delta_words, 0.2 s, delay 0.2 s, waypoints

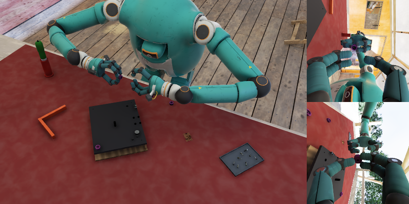R -136 741 894, 89 12 -45, 10 -99 -5, 10, tips 0 -15 130, 12 12 131, -12 11 131. L -85 728 874, -90 1 44, -1 -100 0, 25, tips 0 21 130, 12 -20 130, -12 -21 131. Base. Camera 918, 0 70 71, 100 -1 0

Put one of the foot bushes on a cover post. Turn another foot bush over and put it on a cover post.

R right 24 up 12 near 5 tipnear 3 ccw 1 tipright 6 close 10t500503499i500498498m500500500 L left 7 away 4 tipaway 0 close 1t500500500i500500500m500500500 B500500500
